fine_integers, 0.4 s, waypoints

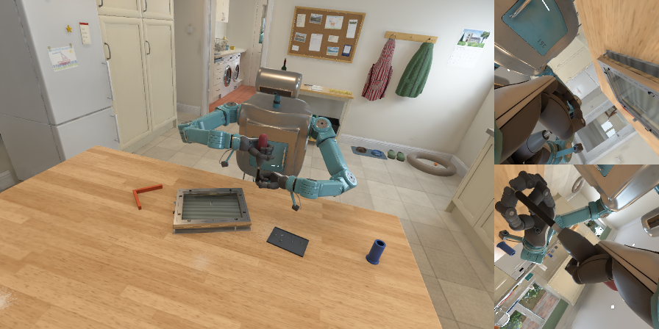R 562 72 1087, 43 90 -3, -90 43 0, 0, tips 36 62 103, 20 35 71, 6 34 70. L 535 11 934, 38 -91 -14, 92 38 2, 0, tips 17 -39 106, 19 -51 108, 7 -44 70. Base. Camera 1406 153 1501, -86 -18 -48, -26 96 10
56188,7248,108668,-8942,14141,8710,0,3562,6228,10329,1959,3506,7094,572,3425,7026,53510,1122,93376,10068,14711,-8474,0,1744,-3866,10625,1911,-5130,10807,659,-4353,6977,0,0,0

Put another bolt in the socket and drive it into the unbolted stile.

56166,7242,108721,-8975,14196,8688,0,3425,6550,10233,2163,4700,5589,599,4431,5733,53527,1167,93679,10084,14692,-8450,0,1752,-3997,10555,1951,-4902,10665,653,-4367,7006,0,-2,0
